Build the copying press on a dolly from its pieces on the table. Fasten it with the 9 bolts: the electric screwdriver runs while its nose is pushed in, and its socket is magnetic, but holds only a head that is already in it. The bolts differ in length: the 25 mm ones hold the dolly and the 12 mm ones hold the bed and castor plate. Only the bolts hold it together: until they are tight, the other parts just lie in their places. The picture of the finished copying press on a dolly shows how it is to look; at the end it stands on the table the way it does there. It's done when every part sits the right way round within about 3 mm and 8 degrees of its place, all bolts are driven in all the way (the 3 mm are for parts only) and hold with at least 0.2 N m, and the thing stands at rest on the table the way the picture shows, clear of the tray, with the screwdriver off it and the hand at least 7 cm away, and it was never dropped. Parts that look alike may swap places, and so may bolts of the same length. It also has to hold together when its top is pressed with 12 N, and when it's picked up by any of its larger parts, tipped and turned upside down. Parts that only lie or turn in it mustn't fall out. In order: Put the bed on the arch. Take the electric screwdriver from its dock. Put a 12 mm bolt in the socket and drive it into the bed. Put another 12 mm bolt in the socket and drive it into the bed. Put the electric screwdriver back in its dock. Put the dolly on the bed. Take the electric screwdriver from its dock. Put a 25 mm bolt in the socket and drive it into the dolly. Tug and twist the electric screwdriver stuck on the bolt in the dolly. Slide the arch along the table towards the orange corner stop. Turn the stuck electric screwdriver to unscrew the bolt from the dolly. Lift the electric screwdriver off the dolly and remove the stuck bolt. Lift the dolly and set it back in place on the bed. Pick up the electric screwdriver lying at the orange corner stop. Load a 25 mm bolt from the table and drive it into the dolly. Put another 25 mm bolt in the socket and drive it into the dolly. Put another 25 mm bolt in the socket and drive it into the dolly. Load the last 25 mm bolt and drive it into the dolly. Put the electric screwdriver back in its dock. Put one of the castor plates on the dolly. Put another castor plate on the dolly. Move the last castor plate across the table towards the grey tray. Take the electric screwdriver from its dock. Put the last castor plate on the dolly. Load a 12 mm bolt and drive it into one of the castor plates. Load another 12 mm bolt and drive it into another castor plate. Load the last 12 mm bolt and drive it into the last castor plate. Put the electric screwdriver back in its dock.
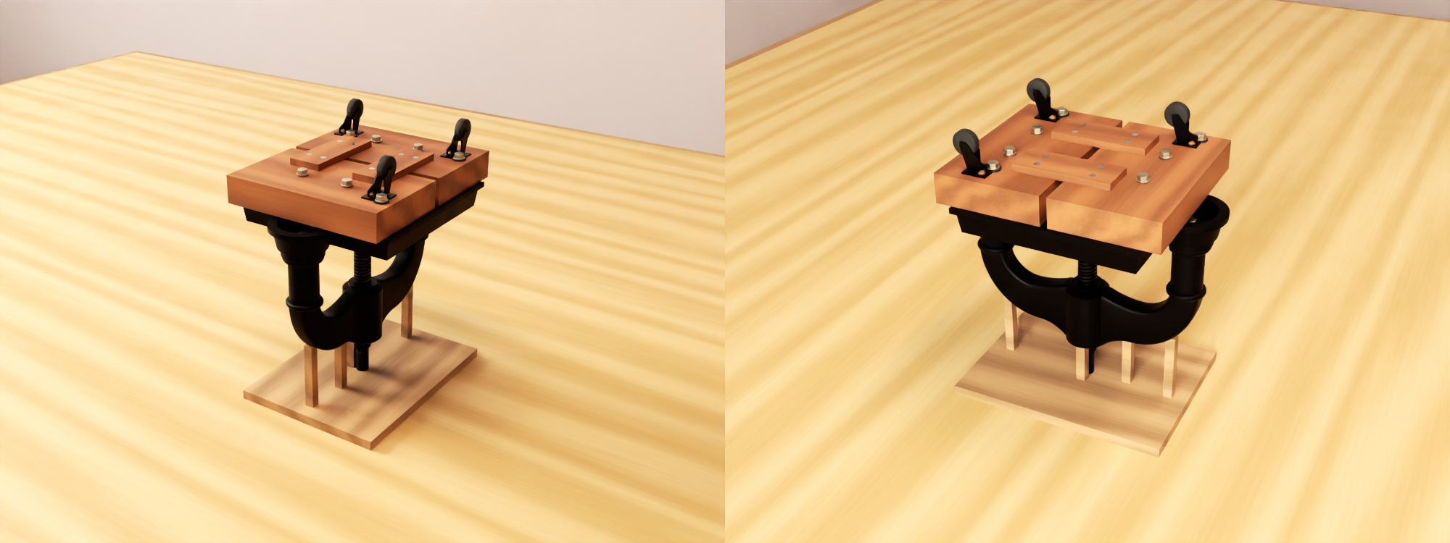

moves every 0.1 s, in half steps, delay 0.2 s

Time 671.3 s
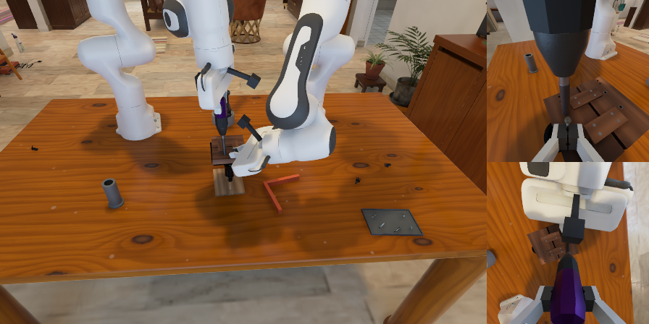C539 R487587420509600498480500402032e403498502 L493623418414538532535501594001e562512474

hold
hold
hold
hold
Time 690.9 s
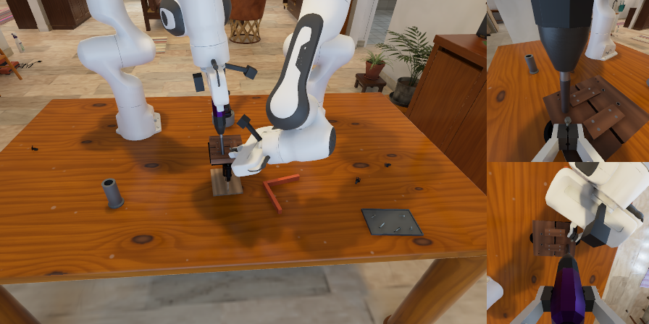C539 R486587421511599497521495402032e401498504 L493623418413538532535501594001e562512474

hold
hold
hold
hold
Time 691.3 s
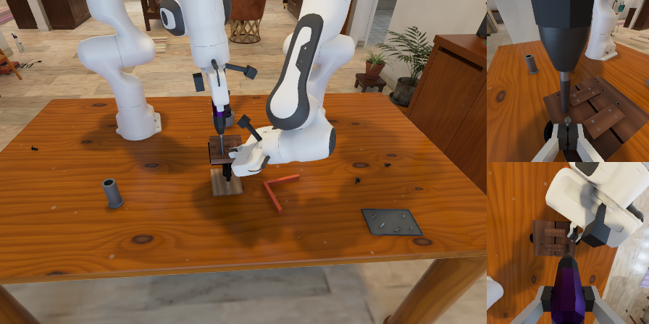C539 R486587421511599497521495402032e401498504 L493623418413538532535501594001e562512474

hold
hold
hold
hold
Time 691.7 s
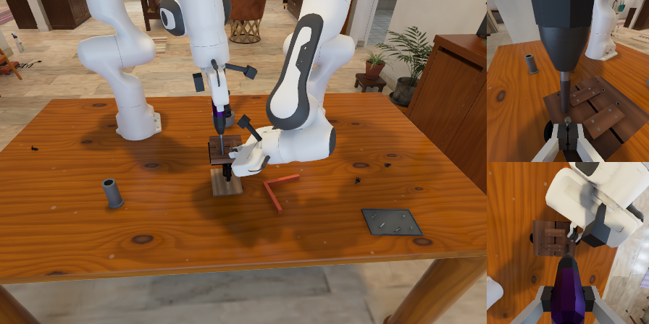C539 R486587421511599497521495402032e401498504 L493623418413538532535501594001e562512474

hold
hold
hold
hold
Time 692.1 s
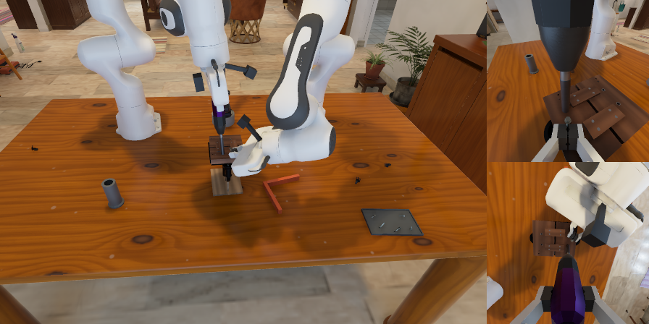C539 R486587421511599497521495402032e401498504 L493623418413538532535501594001e562512474

hold
hold
R500498506494500497500
hold
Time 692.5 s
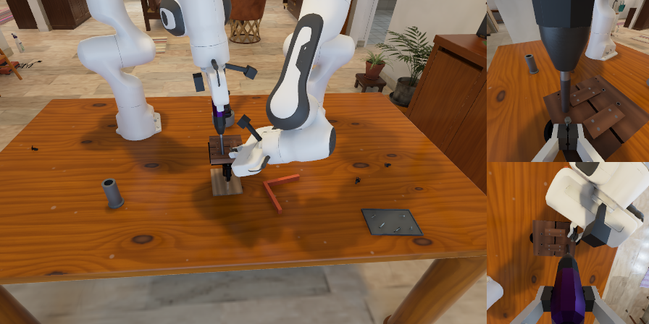C539 R486587421511599497521495402032e401498504 L493623418413538532535501594001e562512474

R499500507491500497500
R497500509
R497500511490498496500
R497500511489498497500
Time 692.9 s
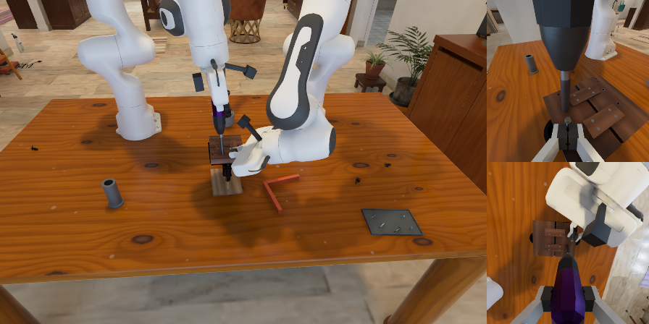C539 R485587422512599496521494402032e401498506 L493623418413538532535501594001e562512474

R499500510
R500500508491502497500
R500500508491502497500
hold
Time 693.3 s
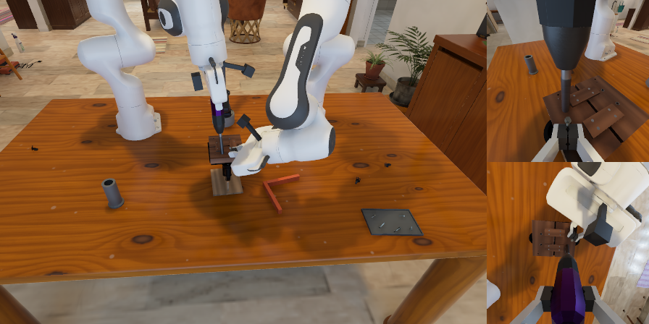C539 R485587423512599494521492403032e400498507 L493623418413537533536501593001e562512474

hold
hold
hold
hold
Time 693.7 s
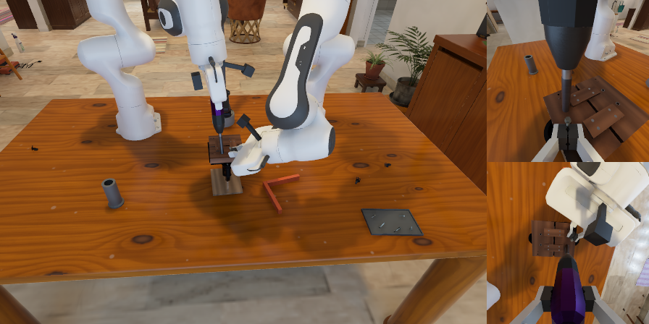C539 R485587423513599493520491403032e400498508 L493623418413537533536501593001e562512474

hold
hold
hold
hold
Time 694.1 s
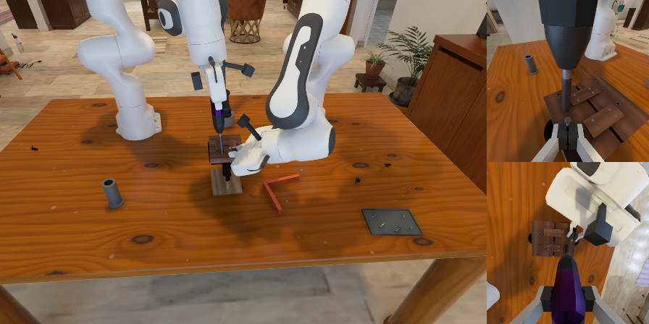C539 R485587423513599493520490403032e399498508 L493623418413538533536501593001e562512474

hold
hold
hold
hold
